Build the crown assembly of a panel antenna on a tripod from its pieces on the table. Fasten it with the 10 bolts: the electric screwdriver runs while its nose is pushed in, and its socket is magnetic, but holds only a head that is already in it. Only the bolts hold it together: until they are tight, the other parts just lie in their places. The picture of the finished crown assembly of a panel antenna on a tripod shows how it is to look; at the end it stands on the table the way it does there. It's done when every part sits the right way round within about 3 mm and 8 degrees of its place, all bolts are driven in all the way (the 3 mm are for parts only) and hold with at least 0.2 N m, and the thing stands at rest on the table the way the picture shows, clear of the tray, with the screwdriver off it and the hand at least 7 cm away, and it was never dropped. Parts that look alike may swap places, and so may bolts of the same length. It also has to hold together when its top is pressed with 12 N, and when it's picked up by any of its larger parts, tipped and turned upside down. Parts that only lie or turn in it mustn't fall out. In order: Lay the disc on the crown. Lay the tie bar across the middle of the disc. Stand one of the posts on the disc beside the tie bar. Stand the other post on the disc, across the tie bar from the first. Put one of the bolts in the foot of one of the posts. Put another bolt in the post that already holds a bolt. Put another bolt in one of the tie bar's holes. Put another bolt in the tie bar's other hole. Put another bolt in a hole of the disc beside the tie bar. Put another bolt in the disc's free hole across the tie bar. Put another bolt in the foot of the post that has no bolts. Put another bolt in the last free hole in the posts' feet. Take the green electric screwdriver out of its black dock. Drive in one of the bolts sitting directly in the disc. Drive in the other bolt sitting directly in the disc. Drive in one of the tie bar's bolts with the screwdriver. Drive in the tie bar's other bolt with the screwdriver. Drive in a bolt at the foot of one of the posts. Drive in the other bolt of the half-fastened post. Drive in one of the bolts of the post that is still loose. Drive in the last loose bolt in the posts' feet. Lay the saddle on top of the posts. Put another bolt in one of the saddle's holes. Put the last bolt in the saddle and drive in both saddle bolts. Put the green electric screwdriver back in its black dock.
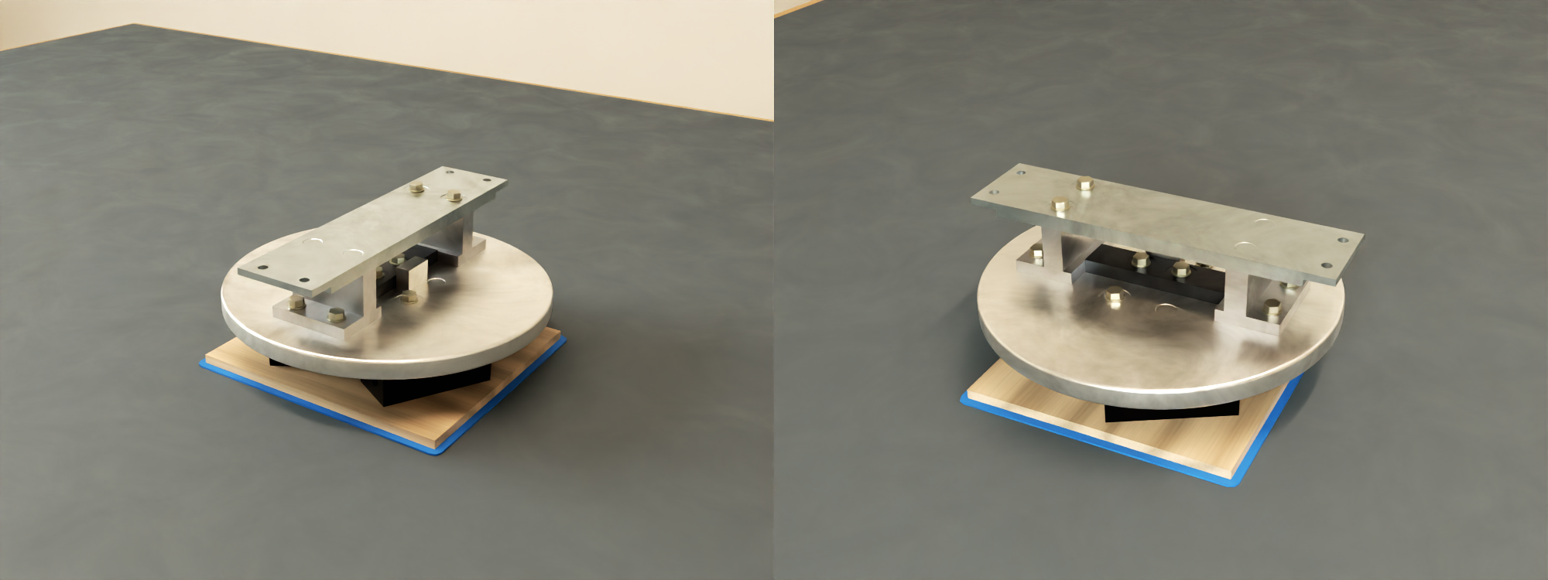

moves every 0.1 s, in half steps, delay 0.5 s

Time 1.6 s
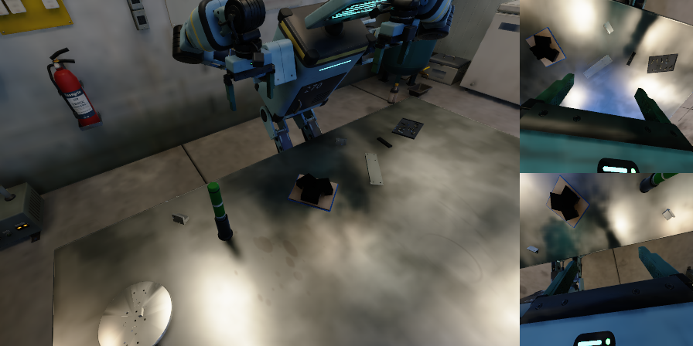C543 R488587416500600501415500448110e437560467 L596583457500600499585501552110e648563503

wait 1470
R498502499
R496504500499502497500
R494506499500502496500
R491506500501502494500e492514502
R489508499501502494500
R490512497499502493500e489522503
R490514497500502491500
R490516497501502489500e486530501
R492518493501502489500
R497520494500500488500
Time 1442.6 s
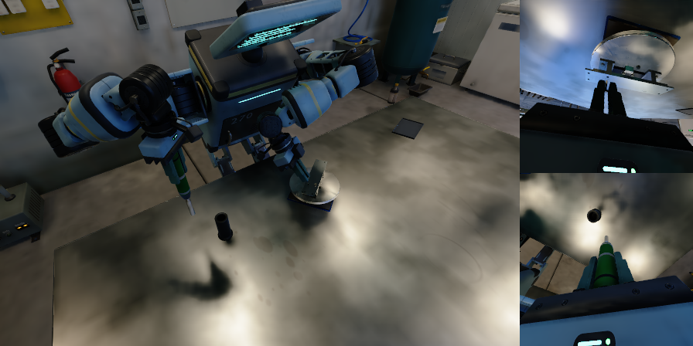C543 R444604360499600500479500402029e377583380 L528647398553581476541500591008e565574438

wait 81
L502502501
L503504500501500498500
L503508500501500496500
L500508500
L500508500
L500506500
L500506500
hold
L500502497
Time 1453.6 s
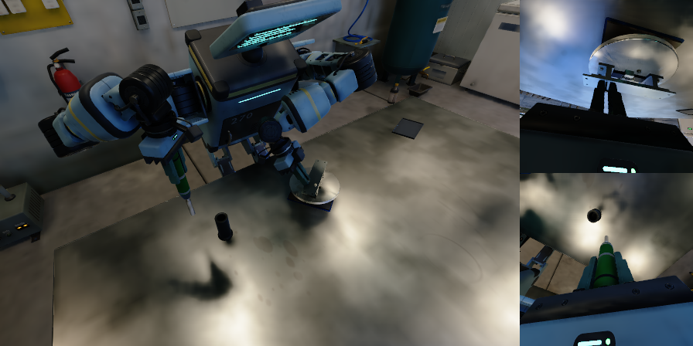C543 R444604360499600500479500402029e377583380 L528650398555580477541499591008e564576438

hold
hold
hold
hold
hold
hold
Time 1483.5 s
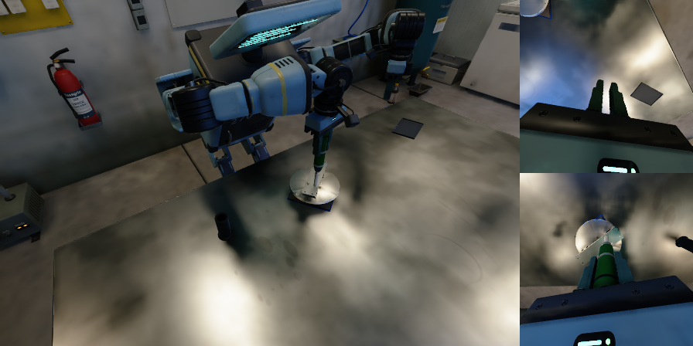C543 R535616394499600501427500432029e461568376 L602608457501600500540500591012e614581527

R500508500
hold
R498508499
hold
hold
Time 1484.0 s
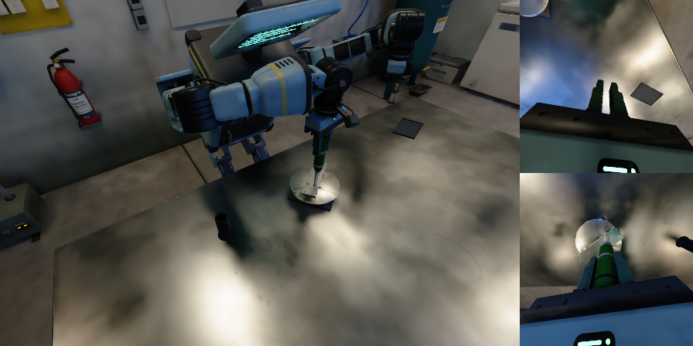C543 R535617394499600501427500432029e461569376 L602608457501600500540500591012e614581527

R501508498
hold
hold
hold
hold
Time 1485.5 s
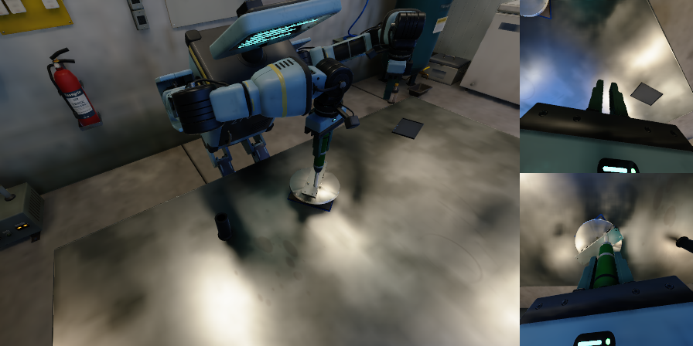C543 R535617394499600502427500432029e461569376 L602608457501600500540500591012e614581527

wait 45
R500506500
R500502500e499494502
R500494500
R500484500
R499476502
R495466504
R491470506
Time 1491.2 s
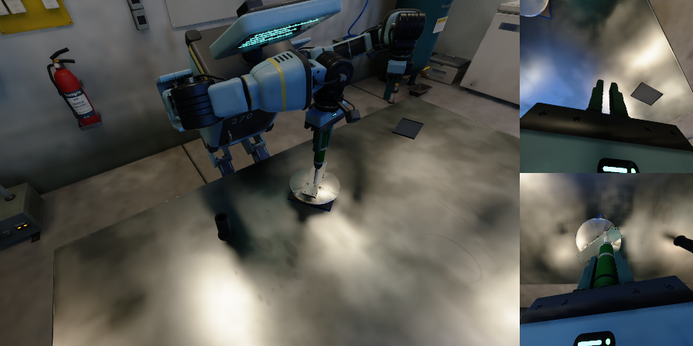C543 R535613394499600502427500431029e460566377 L602608457501600500540500591012e614581527

R494512501
R499508502
R500506500
R500508500e499498502
R501508498
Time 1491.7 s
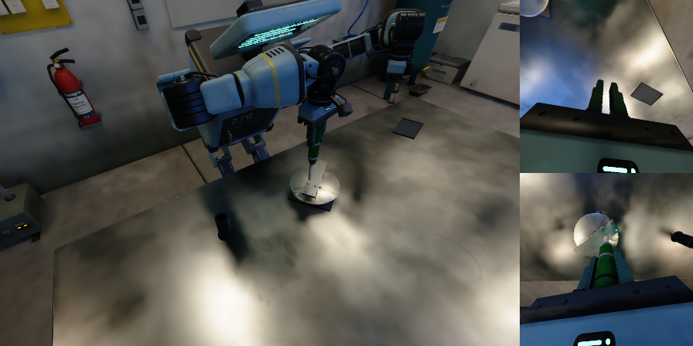C543 R531610396499600501427500431029e457565376 L602608457501600500540500591012e614581527

R500504500
R500506500
hold
R500506500
R500508500
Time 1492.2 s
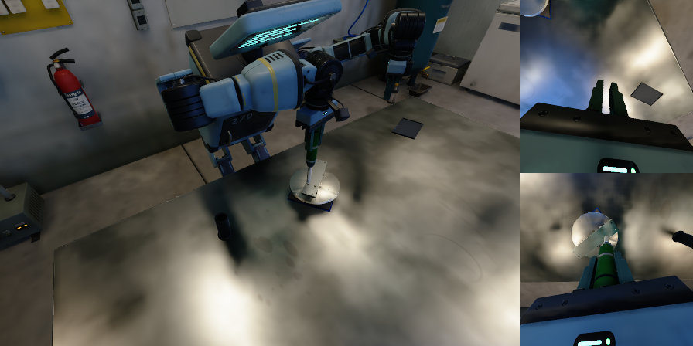C543 R530613397499600502427500432029e456566375 L602608457501600500540500591012e614581527

hold
hold
R500504500
R500504500
hold
hold
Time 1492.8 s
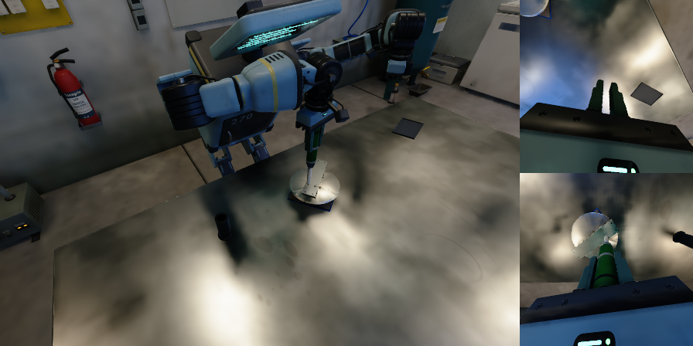C543 R530614397499600501427500432029e456566375 L602608457501600500540500591012e614582527

hold
hold
R500506500
hold
hold
R500506500
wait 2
R500506500
hold
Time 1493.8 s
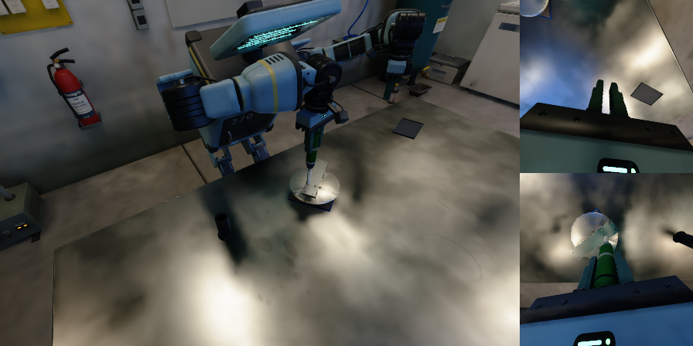C543 R530615397499600501427500432029e456566375 L602608457501600500540500591012e614582527

R500508500
hold
hold
hold
hold
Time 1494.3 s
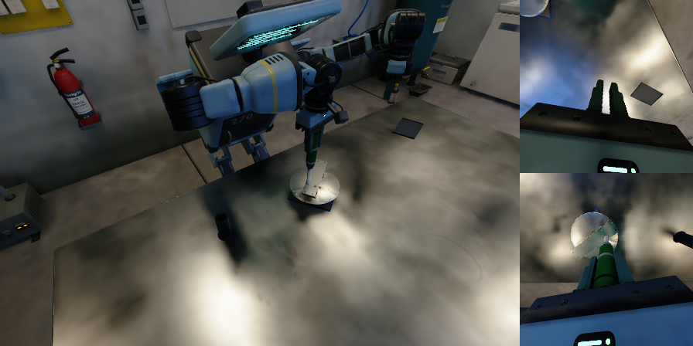C543 R530615397499600501427500432029e456567375 L602608457501600500540500591012e614582527

R501508498
hold
R500508500
hold
hold
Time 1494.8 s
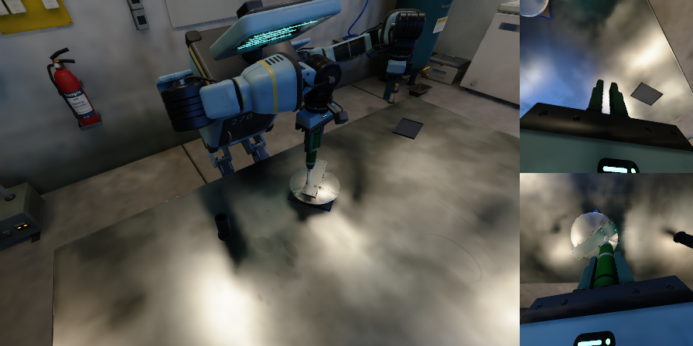C543 R530615397499600501427500431029e456567375 L602608457501600500540500591012e614582527

hold
R500508500
hold
hold
hold
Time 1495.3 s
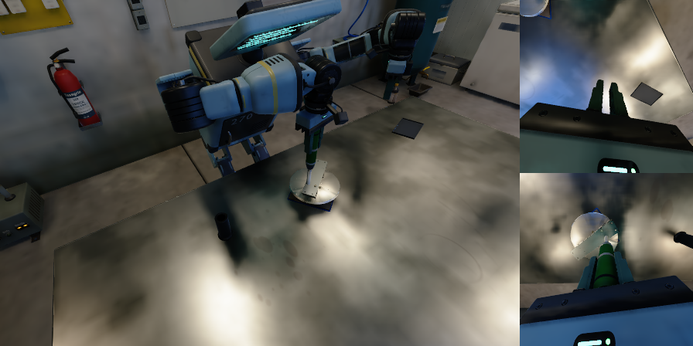C543 R530616397499600501427500431029e456567375 L602608457501600500540500591012e614582527

hold
R501506498
hold
R501508498
hold
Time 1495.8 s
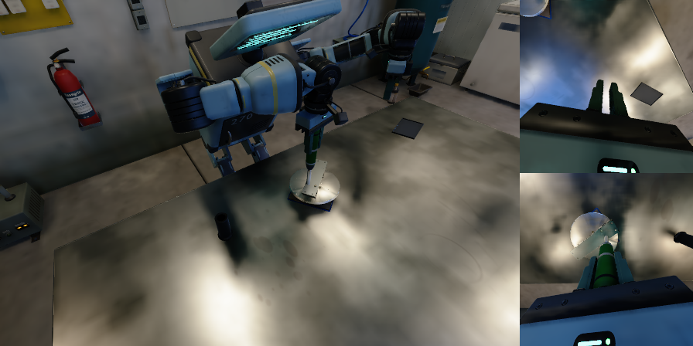C543 R530616397499600501427500431029e456567375 L602608457501600500540500591012e614582527

hold
hold
R500508500
hold
hold
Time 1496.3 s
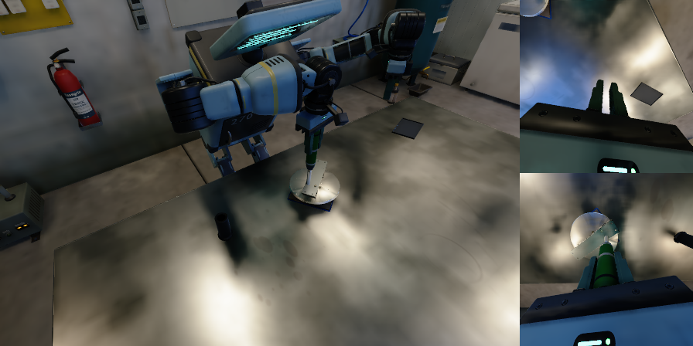C543 R530616397499600501427500431029e456567375 L602608457501600500540500591012e614582527

hold
R500508500
hold
R501508498
hold
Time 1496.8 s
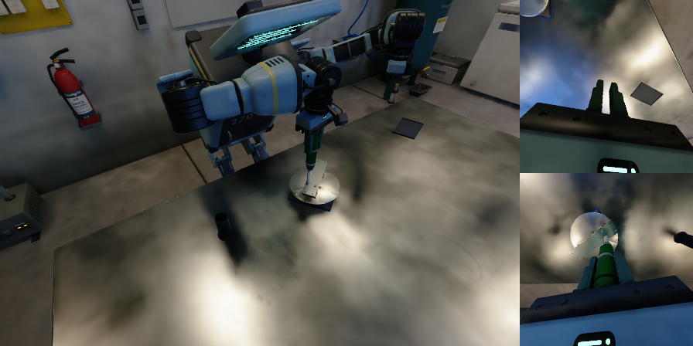C543 R530617397499600501427500431029e456567375 L602608457501600500540500591012e614582527

hold
R500508500
hold
hold
hold
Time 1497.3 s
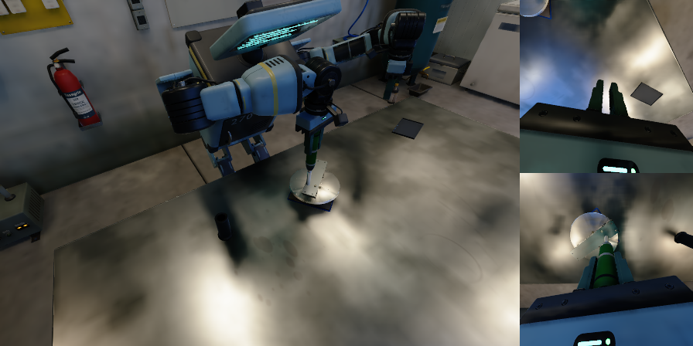C543 R530617397499600501427500431029e456567375 L602608457501600500540500591012e614582527

hold
hold
hold
hold
hold
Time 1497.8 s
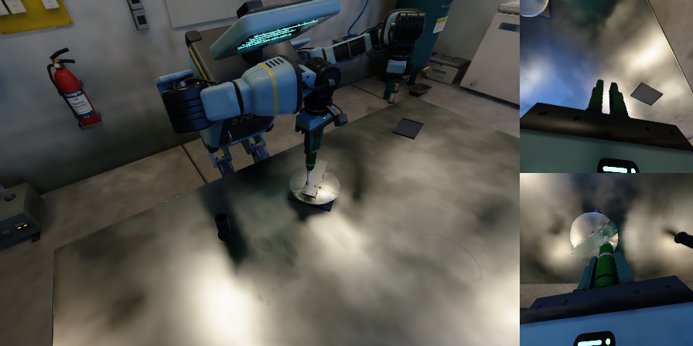C543 R530617397499600501427500431029e456568375 L602608457501600500540500591012e614582527

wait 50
R500506500
R500500500
R500492500
R500480500
R500462500
R498446499
R495442496e494470511
R480448490
R461456482
R441468472
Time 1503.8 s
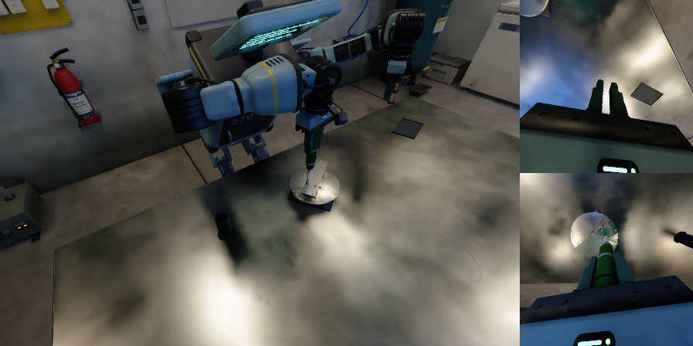C543 R530615397499600501427500431029e456567375 L602608457501600500540500591012e614582527

R428476467
R417486461e417500481
R412494458
R412500455
R413504456
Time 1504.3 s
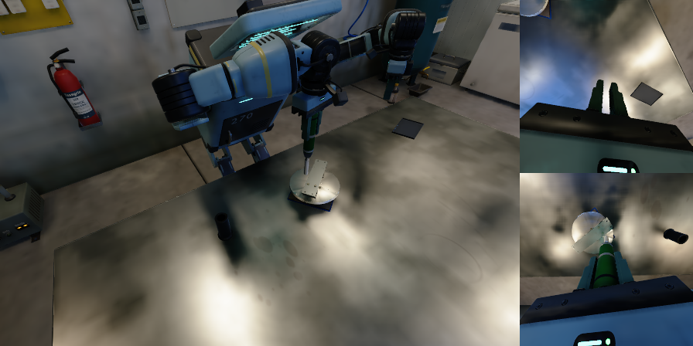C543 R525602394499600501427500431029e452561376 L602608457501600500540500591012e614581527

R412510458e413520493
R412514458
R412516458
R413518456
R416524458e420530511
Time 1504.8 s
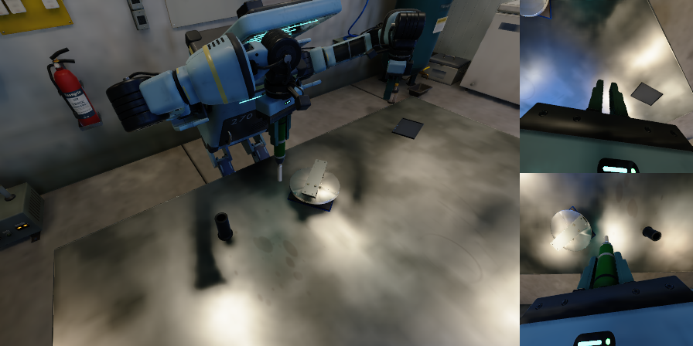C543 R503599384500600501427501431029e429563371 L602608457501600500540500591012e614581527

R421528462502498501500
R434526469
R448522476
R465514484
R482510491
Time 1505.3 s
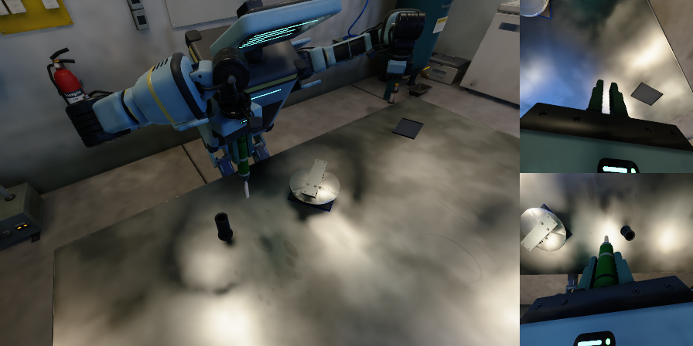C543 R481603373499600501427501431029e405571370 L602608457501600500540500591012e614581527

R492504497
hold
R500498500
hold
hold
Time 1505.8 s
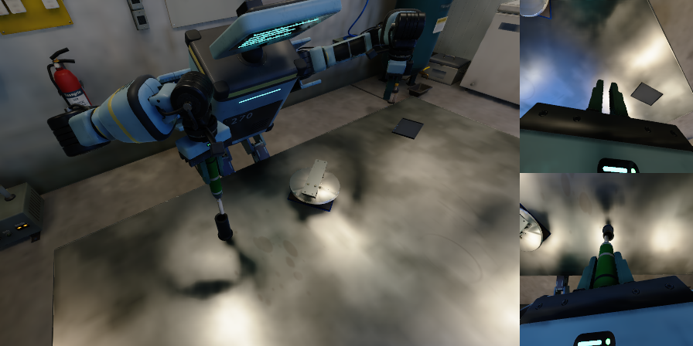C543 R462610364499600502428501431029e390578373 L602608457501600500540500591012e614581527

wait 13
R500500500
R500504500
R500512500
R500522500
R500534500
R500546500
R500552500e492514501
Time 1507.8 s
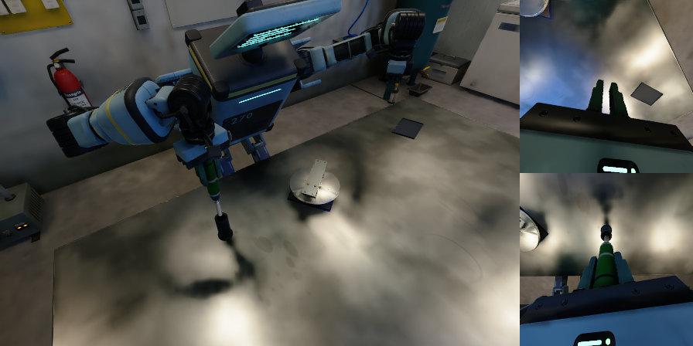C543 R461611363499600502428501431029e389579374 L602608457501600500540500591012e614581527

R502556501
R500552503
R499544502
R498532499
R498522499
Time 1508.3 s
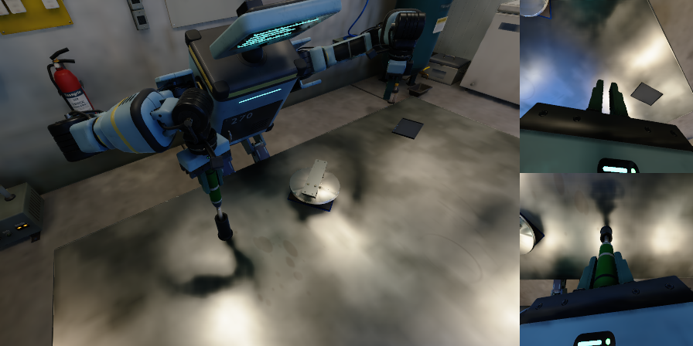C543 R462619363499600502428501431029e388582373 L602608457501600500540500591012e614581527

R500514500
R502508501
hold
hold
R500502500499500502519
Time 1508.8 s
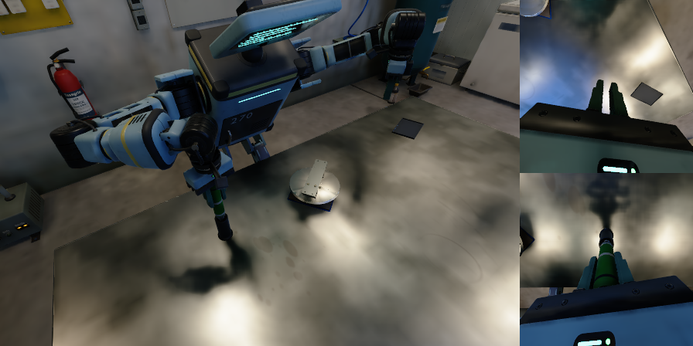C543 R462632363499600502428501431029e386587374 L602608457501600500540500591012e614581527

hold
hold
hold
hold
hold
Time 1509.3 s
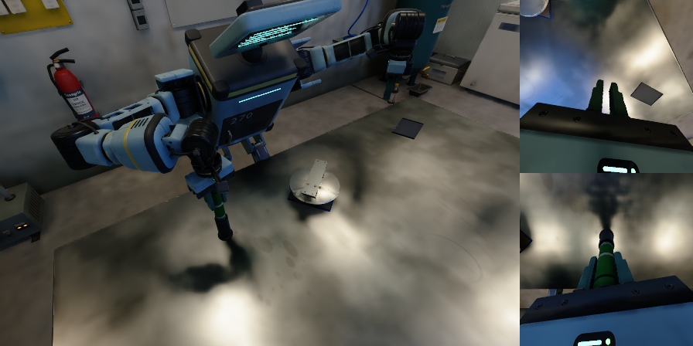C543 R462634363499600503428501431029e386588373 L602608457501600500540500591012e614581527

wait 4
R500498500
R500490500
R500478500
R500464503
R500452503
R502442501e505474504
R500438500 Le499500502
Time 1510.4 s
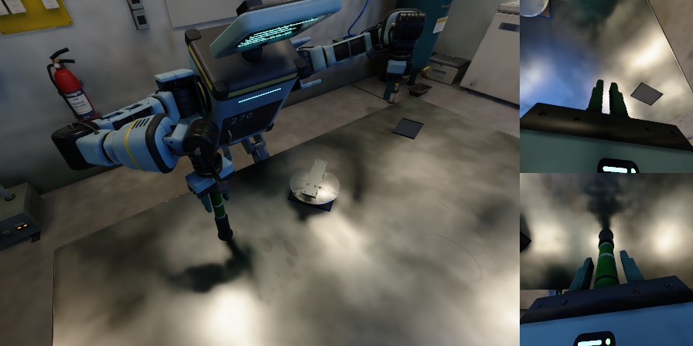C543 R461635363498600502428500431048e386588373 L602608457501600500540500591012e614581527

R500440500500500500500
R501448498
R500468497
R501480498
R500492500
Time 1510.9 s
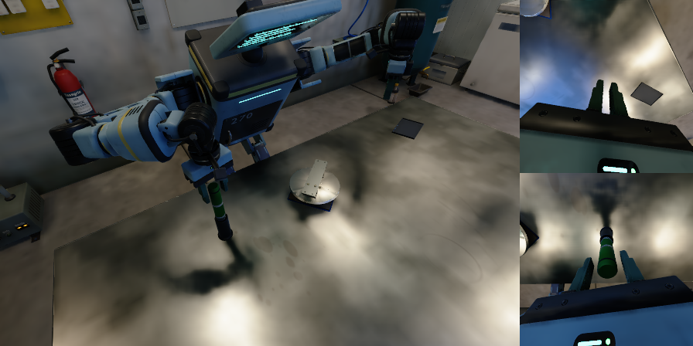C543 R462624364498600502428500431048e387584374 L602608457501600500540500591012e614582527

R500498500
hold
hold
hold
hold
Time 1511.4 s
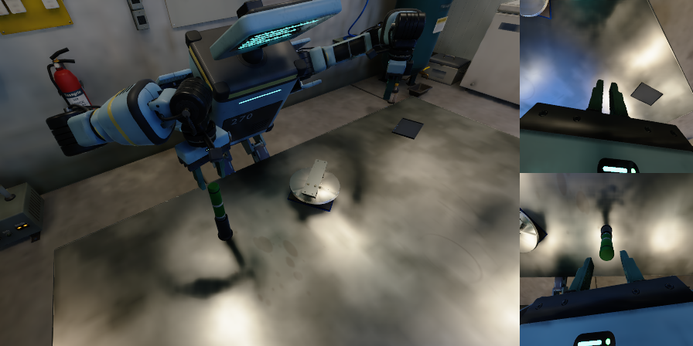C543 R462612363498600502428500431048e389578374 L602608457501600500540500591012e613581527

hold
hold
hold
hold
hold
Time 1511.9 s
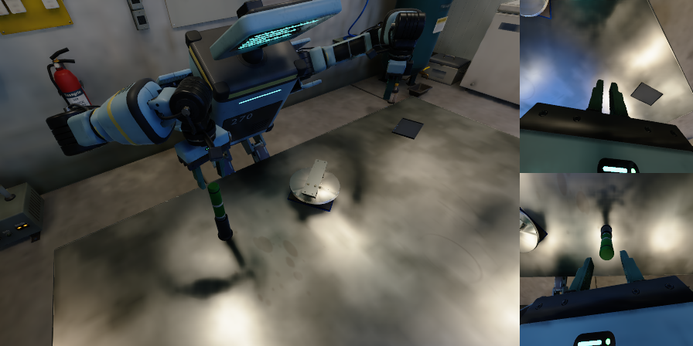C543 R462612363498600502428500431048e389578374 L602608457501600500540500591012e613581527

hold
hold
hold
hold
hold
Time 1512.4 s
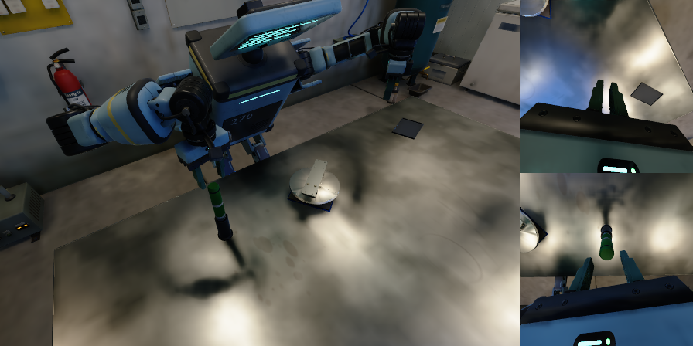C543 R462612363498600502428500431048e389578374 L602608457501600500540500591012e613581527

done
